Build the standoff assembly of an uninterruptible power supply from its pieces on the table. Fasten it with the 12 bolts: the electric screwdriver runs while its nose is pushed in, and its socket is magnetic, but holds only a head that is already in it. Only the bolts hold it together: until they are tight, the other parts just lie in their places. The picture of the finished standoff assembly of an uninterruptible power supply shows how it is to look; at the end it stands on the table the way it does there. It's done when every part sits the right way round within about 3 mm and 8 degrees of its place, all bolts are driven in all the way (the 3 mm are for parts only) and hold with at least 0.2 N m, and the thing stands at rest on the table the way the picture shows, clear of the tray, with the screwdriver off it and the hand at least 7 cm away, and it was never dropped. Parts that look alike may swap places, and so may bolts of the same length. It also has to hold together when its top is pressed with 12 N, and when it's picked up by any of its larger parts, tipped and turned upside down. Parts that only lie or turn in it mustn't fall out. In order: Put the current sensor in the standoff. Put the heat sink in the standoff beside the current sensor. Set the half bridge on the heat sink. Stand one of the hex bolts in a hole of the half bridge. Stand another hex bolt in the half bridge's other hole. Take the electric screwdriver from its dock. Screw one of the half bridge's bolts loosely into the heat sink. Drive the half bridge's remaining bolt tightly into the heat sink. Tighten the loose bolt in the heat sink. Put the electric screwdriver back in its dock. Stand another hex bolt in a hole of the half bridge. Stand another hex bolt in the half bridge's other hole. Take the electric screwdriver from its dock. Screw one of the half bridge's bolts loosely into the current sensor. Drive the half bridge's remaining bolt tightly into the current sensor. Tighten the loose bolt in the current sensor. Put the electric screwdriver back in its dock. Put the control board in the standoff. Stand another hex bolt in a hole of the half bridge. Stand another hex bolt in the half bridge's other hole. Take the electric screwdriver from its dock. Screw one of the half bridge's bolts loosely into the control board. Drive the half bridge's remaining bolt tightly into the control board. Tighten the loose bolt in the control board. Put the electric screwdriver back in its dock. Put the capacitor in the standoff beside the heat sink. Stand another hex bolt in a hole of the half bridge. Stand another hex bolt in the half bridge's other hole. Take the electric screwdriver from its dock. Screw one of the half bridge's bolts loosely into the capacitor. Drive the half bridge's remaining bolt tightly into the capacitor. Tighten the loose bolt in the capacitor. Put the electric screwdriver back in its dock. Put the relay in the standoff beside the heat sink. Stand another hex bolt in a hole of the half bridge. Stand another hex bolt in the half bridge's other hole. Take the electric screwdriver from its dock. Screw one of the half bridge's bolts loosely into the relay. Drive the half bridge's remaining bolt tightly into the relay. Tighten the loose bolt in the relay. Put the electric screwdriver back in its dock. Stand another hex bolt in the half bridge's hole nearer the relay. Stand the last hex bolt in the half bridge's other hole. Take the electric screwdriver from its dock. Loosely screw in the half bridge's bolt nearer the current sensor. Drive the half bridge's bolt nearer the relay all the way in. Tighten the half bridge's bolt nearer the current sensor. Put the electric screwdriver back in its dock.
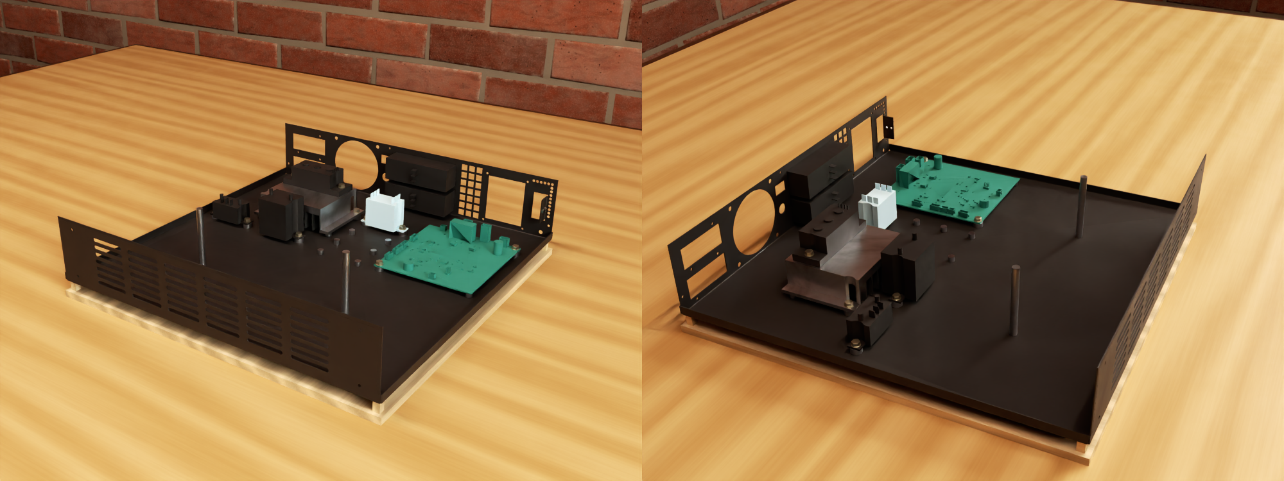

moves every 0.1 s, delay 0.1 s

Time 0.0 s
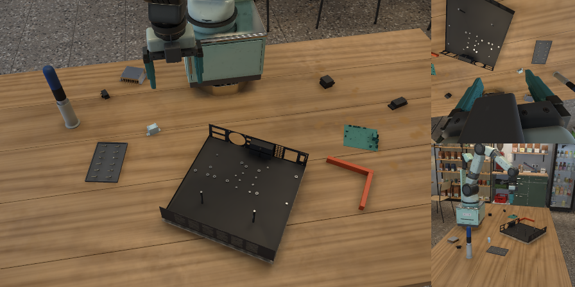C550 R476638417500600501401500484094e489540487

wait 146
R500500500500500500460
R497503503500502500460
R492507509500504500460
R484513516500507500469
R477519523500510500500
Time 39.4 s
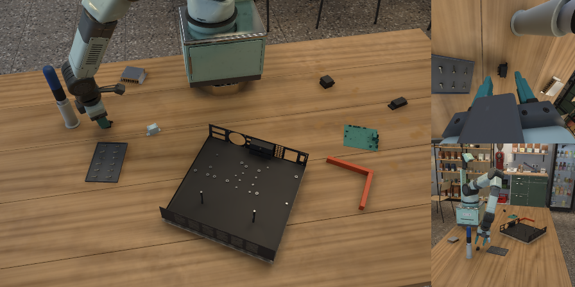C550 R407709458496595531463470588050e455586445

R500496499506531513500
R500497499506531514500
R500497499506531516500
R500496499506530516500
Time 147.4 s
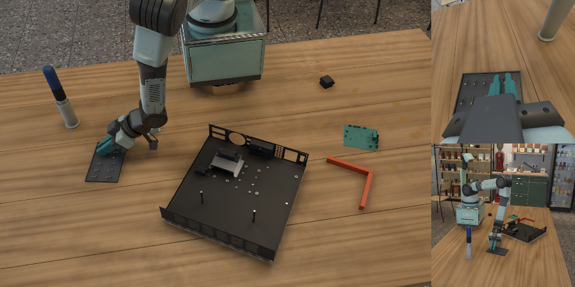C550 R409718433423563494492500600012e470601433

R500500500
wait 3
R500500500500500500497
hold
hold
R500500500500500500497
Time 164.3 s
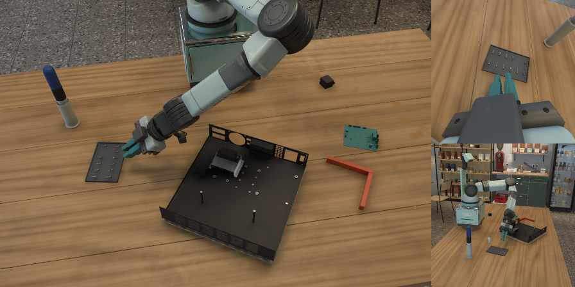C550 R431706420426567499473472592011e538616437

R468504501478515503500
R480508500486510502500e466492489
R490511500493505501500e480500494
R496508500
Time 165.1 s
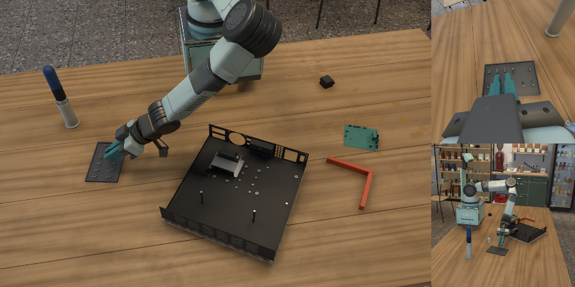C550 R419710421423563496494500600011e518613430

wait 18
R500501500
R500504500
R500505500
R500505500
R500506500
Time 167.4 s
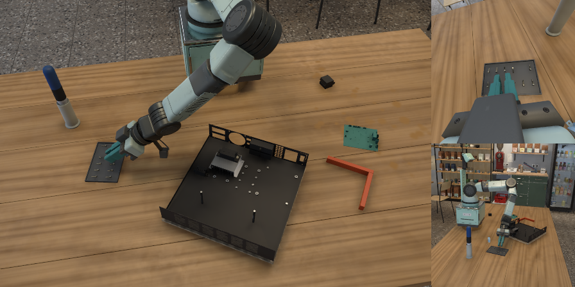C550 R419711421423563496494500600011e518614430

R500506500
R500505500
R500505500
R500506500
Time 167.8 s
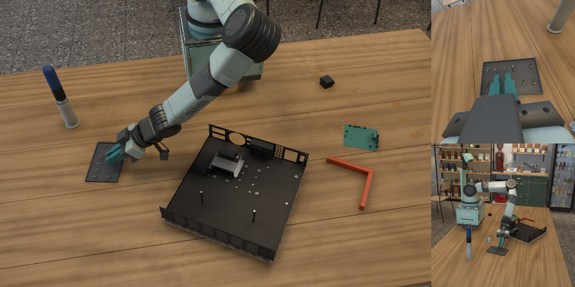C550 R419714421423563496494500600011e518616429

R500506500
R500505500
R500506500
R500506500
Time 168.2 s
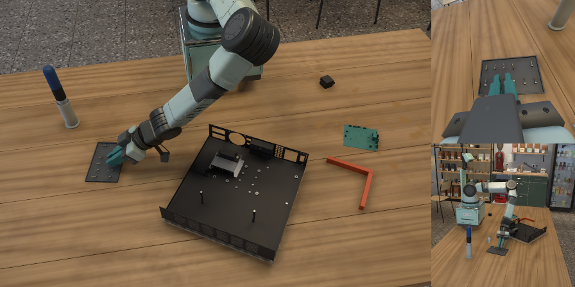C550 R419716421423563496494500600011e518618429

R500505500
R500504500
R500500500
hold
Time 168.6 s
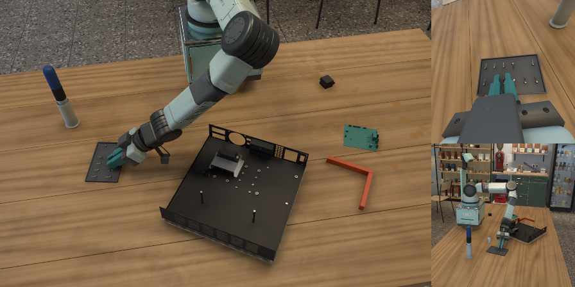C550 R419718421422563495494500600011e518620429

R500500500
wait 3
R500500500500500500497
hold
hold
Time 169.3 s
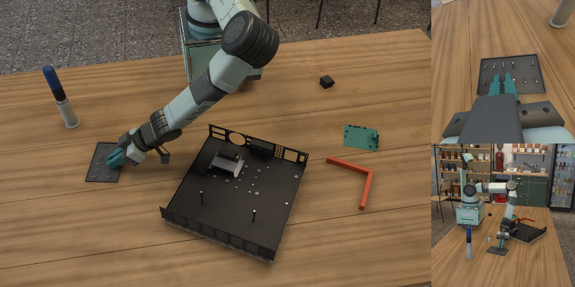C550 R419718421423563496494500600011e518619429

hold
R500500500500500500497
hold
hold
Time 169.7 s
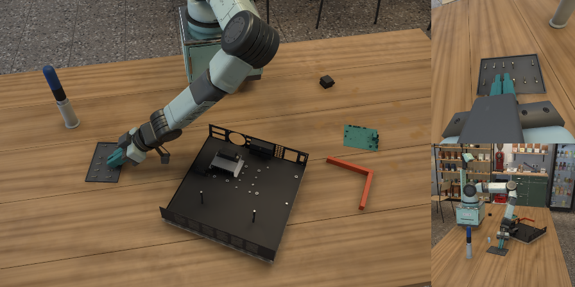C550 R419718421423563496494500600006e518619429

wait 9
R500496500
R501490500
R509482500498501495500
R519477501497502489500
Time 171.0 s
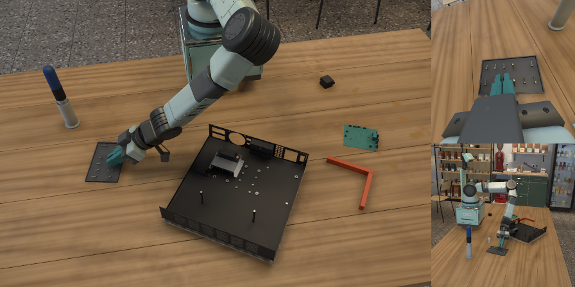C550 R420715421423564496494500600006e518617429

R533482503495504481500
R546492504492505475500
R552495503492506471500
R554495503493506470500
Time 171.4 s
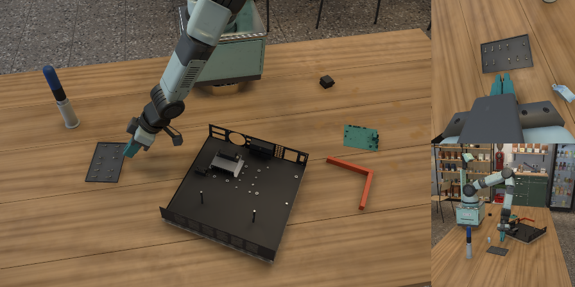C550 R436708422446584492502511599006e504589434

R555494503493507469500
R555494502494508469500
R556493502495508469500
R557493502496508468500
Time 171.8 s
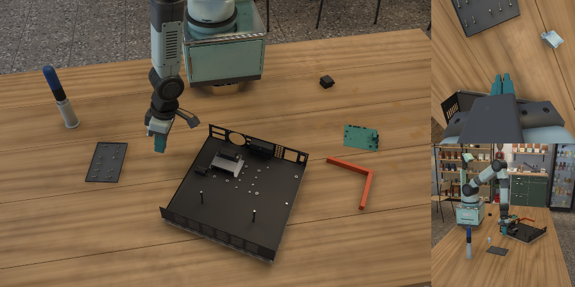C550 R457706423481597488517515597006e480570446

R556492502498507469500
R556491503498507469500
R551493502499507472500
R543497500500506476500
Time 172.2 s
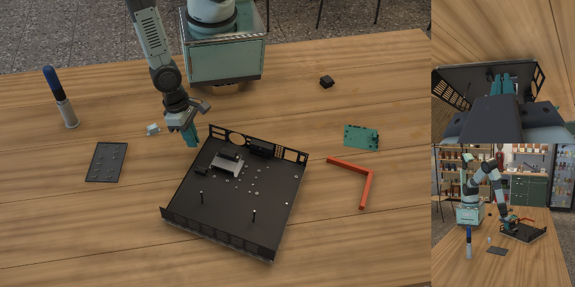C550 R482702424525596483533508594006e455569458

R530504499500503484500
R516509498500501492500
R507508499
R502503500
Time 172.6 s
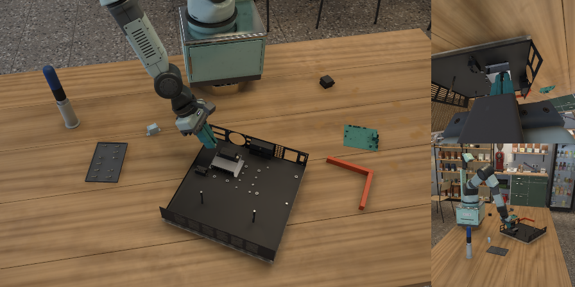C550 R495703424545587482539499592006e441579460

hold
hold
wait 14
R501501499
R502502499
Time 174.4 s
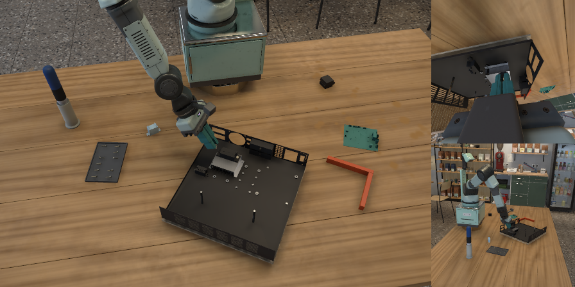C550 R495704424546587482539499592006e440581459

R503503499
R504503498
R504503498
R503503499
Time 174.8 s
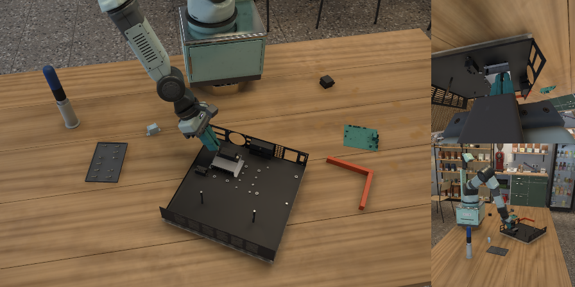C550 R497705423546587482539499592006e440582458

R502503499
R502503499
R501502500
R500501500
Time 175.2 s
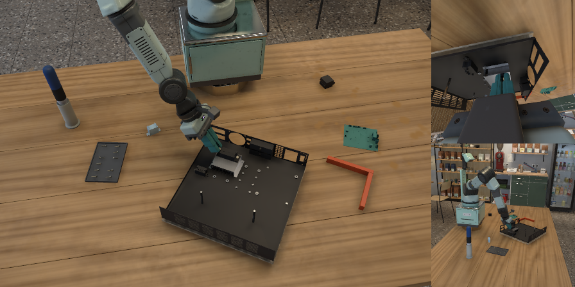C550 R498707423546587482539499592006e439584458

R500501500
R500502500
hold
R500501499
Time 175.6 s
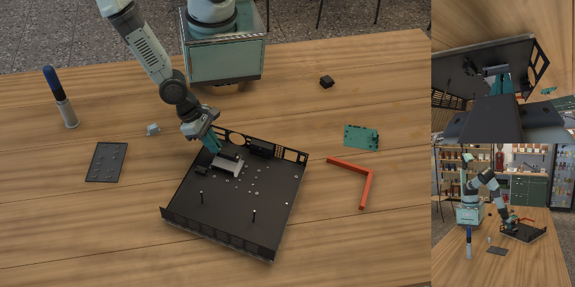C550 R498707423546587482539499592006e438585457

R500501499
hold
R501501500
R500501501
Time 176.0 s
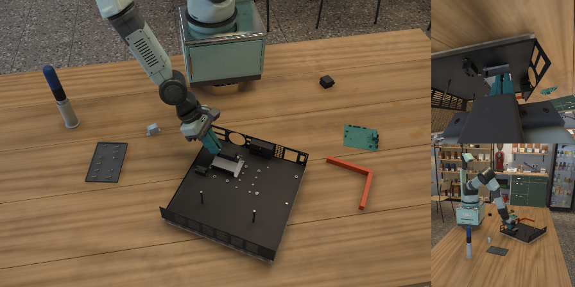C550 R498708423546587482539499592006e438585457

hold
hold
hold
R500501500
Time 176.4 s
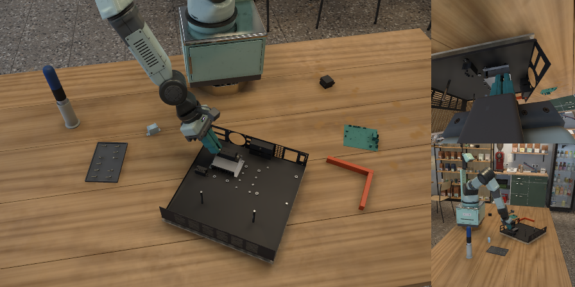C550 R498708423546587482539499592006e438586457

hold
R500501500
R500502500
R500502500
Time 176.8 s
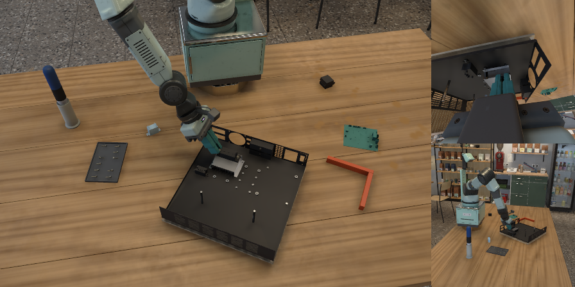C550 R498708423546587482539499592006e438586457

R500502500
hold
R500502500
R500502500
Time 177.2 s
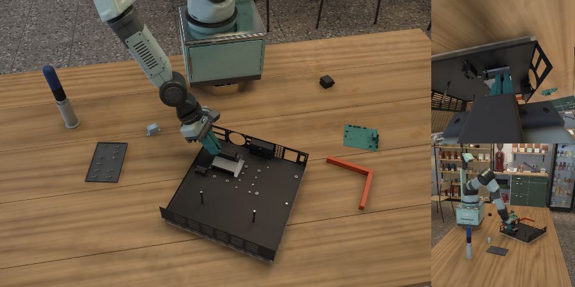C550 R498709423546587482539499592006e437587457

hold
R500500500
hold
hold
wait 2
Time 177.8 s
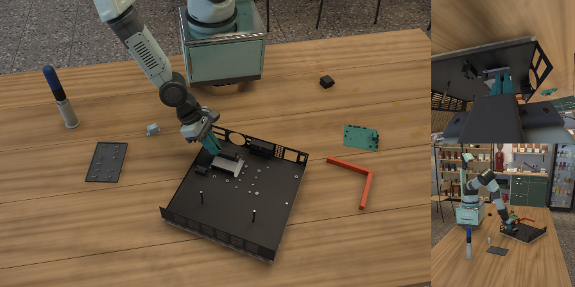C550 R498709423546587482539499592006e437587457

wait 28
R500499500
R500499500500500500509
hold
hold
hold
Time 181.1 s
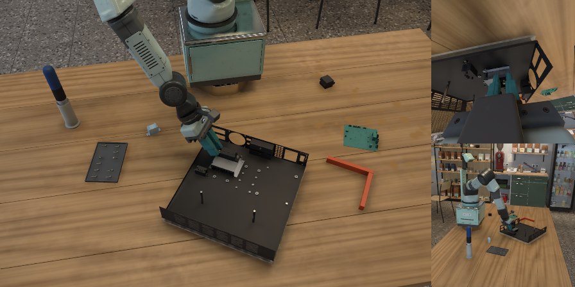C550 R498709423546587482539499592015e437587457

R500498500
R499495501
R497489502
R492481502499500501500
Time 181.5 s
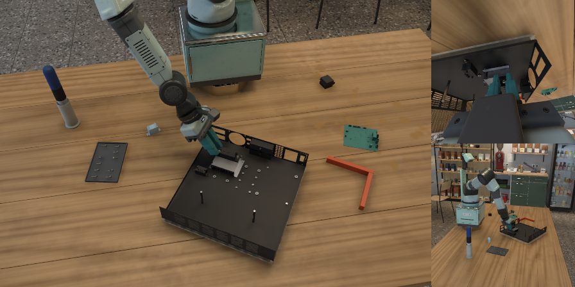C550 R498708423546587482539499592015e438586457

R484476505499498502540
R471474510499495504540
R460472512499493506539
R457474514499492506500
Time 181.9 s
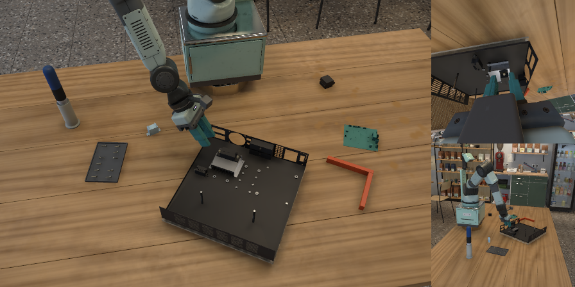C550 R490698426544588482536502593033e444572463

R455475516499491507500
R453477516499491507500
R453478515499491507500
R453480515499491507500
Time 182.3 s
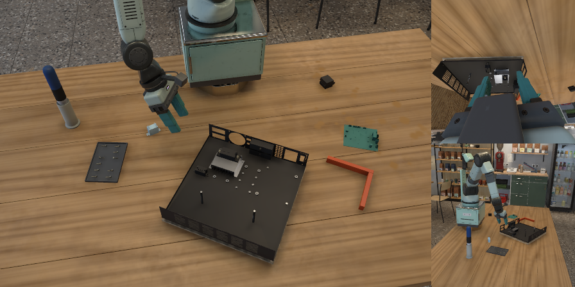C550 R470687432537592485523507597058e453557472

R453481516500491507500
R453482516500491507500
R452481517500490507500
R451481516500490507500
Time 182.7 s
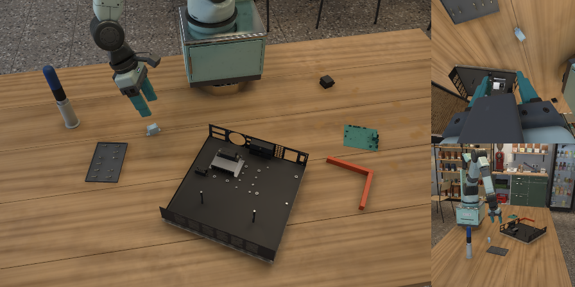C550 R449678439529595488509510599058e456552480

R451481516500491507500
R453481516501491507500
R452481517501490507500
R452483516501490506500
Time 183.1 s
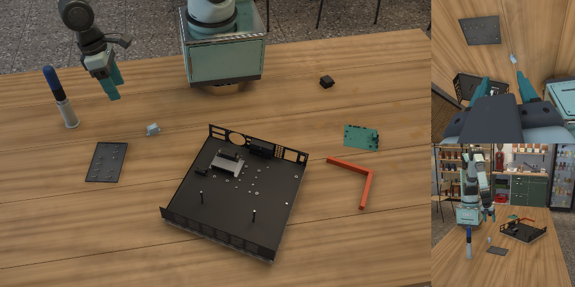C550 R430670446521597491495510599058e456549486

R452484517501490506500e489502510
R453485517501490507500
R451485517501490507500
R451487517502490506500
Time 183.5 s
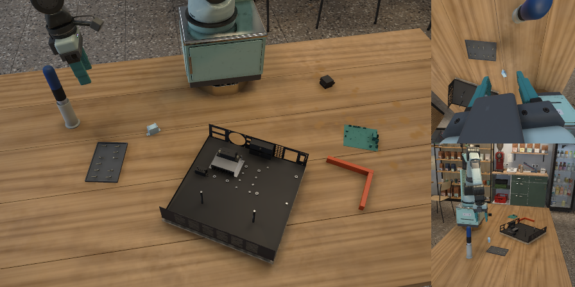C550 R407662454512599495477507597058e452550490

R452489516502490506500
R455491515502491506500
R464496513501493505500
R476504508501495503500
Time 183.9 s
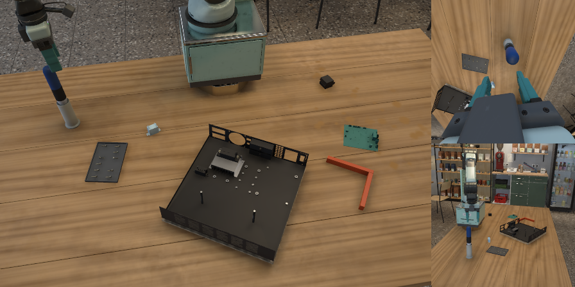C550 R386657461504600499462502593058e445553492

R487508504
R495506501500499501500
hold
hold
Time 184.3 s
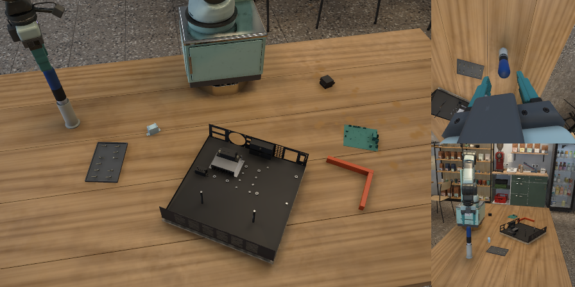C550 R379659464501600500458500591058e441556491

hold
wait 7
R500505500
R500513500
R501524501
